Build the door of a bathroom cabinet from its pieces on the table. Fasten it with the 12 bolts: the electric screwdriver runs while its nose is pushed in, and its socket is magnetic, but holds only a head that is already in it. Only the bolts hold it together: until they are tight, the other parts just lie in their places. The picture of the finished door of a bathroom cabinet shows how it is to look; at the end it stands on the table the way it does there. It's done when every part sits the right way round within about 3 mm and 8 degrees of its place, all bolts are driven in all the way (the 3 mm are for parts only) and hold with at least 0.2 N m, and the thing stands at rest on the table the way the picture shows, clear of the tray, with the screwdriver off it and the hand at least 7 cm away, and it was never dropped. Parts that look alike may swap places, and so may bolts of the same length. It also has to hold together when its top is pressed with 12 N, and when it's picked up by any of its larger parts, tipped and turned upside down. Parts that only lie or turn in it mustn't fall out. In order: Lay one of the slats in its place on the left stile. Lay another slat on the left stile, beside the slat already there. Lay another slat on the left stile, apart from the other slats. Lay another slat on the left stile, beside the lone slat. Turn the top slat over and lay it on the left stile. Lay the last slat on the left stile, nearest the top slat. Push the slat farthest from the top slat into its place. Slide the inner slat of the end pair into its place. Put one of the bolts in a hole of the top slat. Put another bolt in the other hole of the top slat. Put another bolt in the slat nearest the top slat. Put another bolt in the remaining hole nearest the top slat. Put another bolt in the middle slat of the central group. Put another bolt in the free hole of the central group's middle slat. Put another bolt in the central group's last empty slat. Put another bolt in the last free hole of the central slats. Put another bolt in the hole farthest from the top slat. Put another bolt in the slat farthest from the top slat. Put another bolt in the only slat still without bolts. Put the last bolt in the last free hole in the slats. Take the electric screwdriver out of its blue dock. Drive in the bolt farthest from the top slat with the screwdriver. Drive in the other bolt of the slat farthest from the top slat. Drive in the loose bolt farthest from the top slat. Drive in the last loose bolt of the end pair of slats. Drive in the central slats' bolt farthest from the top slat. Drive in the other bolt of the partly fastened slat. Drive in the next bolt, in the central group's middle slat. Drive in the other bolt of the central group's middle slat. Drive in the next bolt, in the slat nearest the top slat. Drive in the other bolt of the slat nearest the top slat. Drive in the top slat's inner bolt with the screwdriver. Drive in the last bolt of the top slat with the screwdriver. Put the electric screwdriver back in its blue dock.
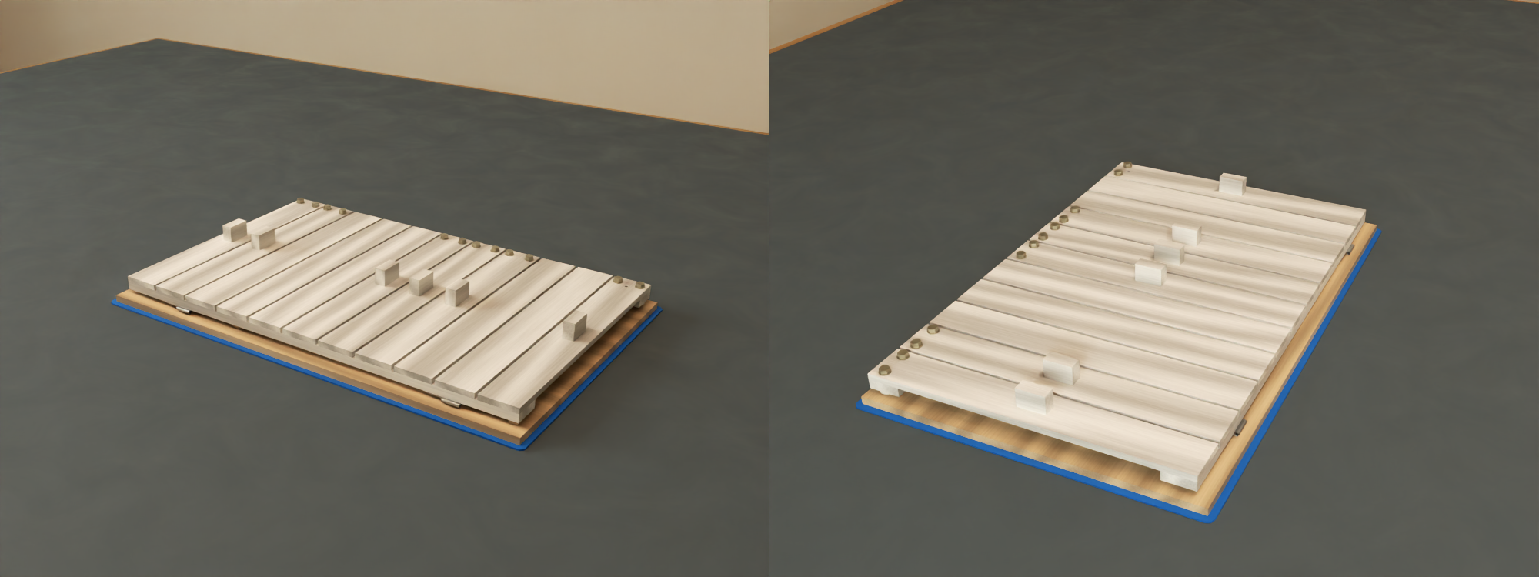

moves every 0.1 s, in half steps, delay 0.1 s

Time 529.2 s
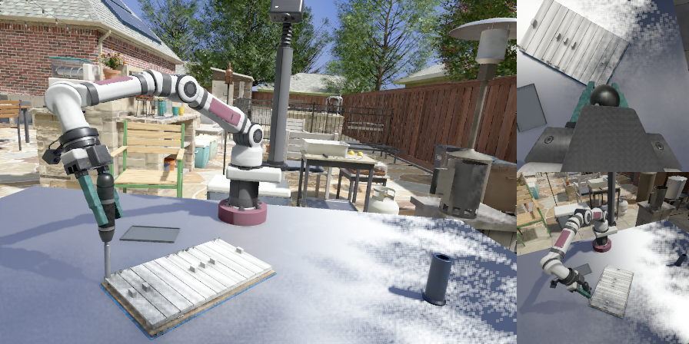C513 R437564399542589484466499406031

R500506500
R502496499
R503482501
R503474503
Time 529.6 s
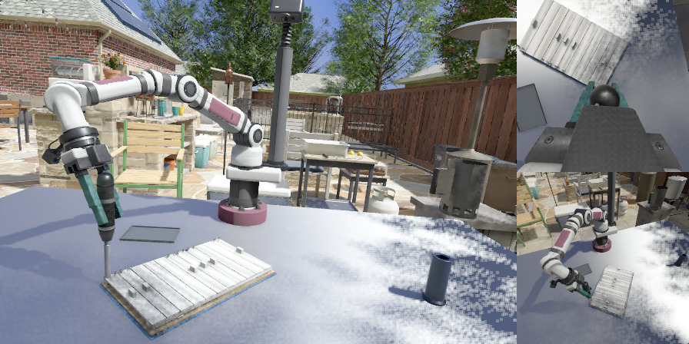C513 R437564399542590484466499406031

R509472509
R513482514
R513496514
R509506511
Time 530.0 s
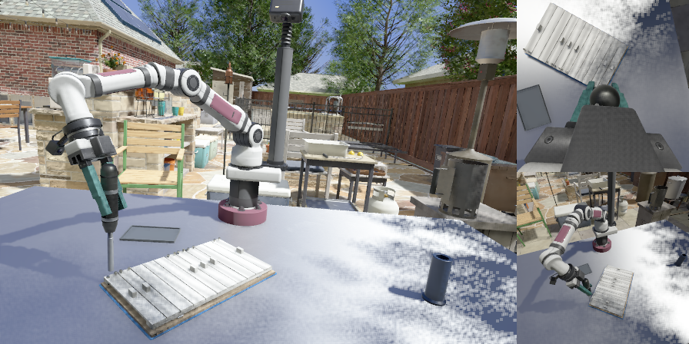C513 R439560400541590484466499406031

R505512506
R502514504
R500512500
R500512500
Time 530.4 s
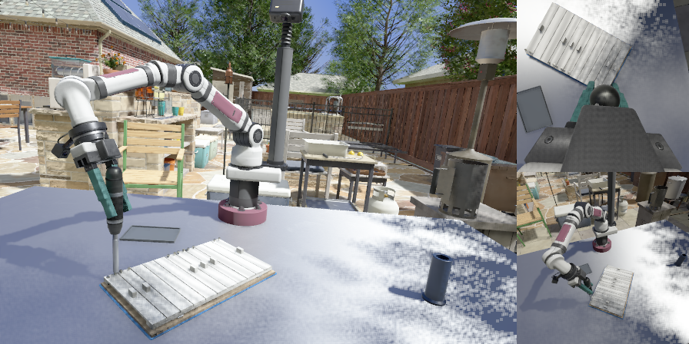C513 R440562402542590484467499406031

R500518500
R502520499
R501518502
R503520501
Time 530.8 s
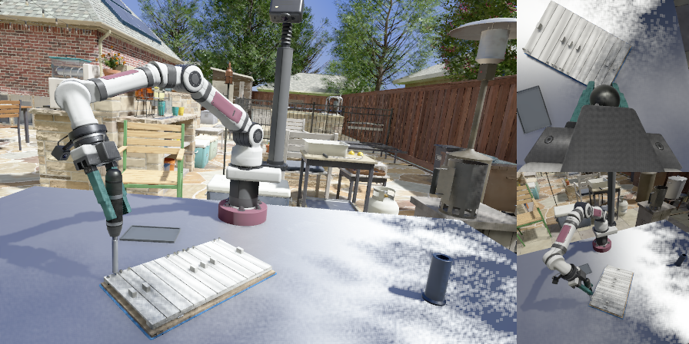C513 R440563401541590484466499406031

hold
hold
hold
R502518499500498500500
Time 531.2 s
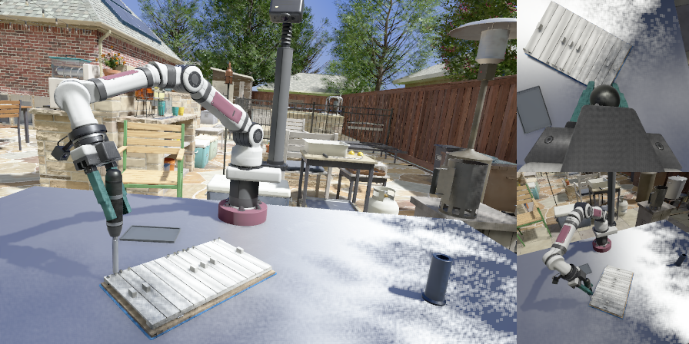C513 R440564402542590484466499406031

hold
hold
R500514500
hold
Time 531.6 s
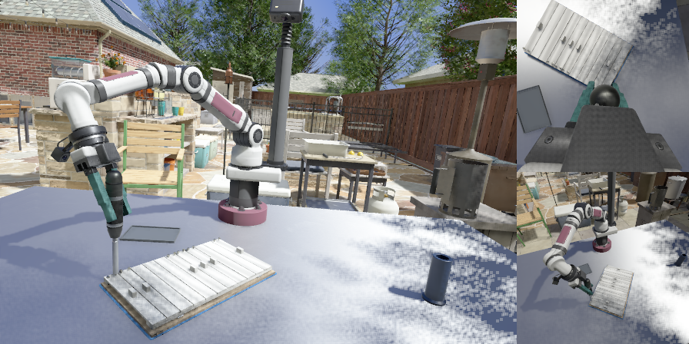C513 R440564401542590485467499406031

hold
hold
hold
R500514500
